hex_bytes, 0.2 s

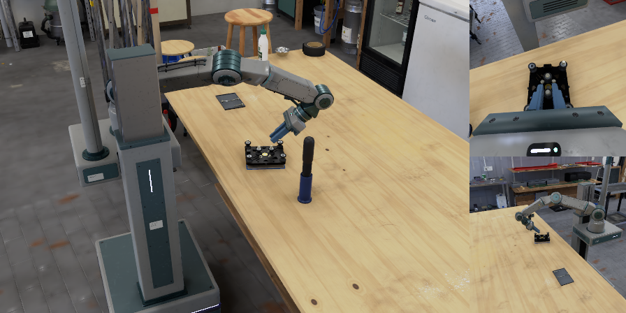R 130 907 1547, -72 69 -4, -7 -1 100, 17. Base. Camera 1006, -1 54 84, 100 1 0

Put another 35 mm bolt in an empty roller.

97280F6FC80A79A808D92800800800
